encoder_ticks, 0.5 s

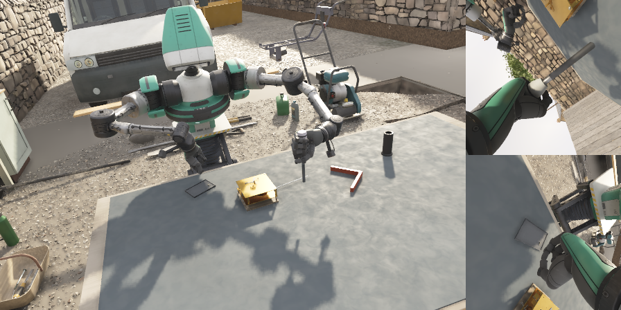R joints 103 44 -98 107 112 -80 -137, 434 -79 866, 31 37 -87, -92 -11 -38, 0, tips 18 41 106, 19 53 107, 6 45 63, -11 43 56, -22 42 51. L joints 105 43 -120 51 26 64 -21, 725 227 1003, 87 -50 -2, 50 86 6, 0, tips 35 -65 102, 20 -38 68, 5 -37 68, -9 -32 64, -22 -31 61. Torso joints 201. Base. Camera 1609 -162 1563, -87 16 -47, 26 96 -14
3217,2549,929,3269,3324,1140,490,0,18,41,106,19,53,107,6,45,63,-11,43,56,-22,42,51,3245,2540,679,2625,2342,2777,1812,0,35,-65,102,20,-38,68,5,-37,68,-9,-32,64,-22,-31,61,201,0,0,2048

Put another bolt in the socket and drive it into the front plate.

3166,2658,992,3308,3353,1306,524,0,19,45,103,20,50,105,6,45,63,-11,43,56,-21,42,51,3248,2540,677,2627,2341,2776,1816,0,34,-69,100,21,-44,57,6,-44,57,-11,-42,55,-23,-42,48,201,0,0,2048
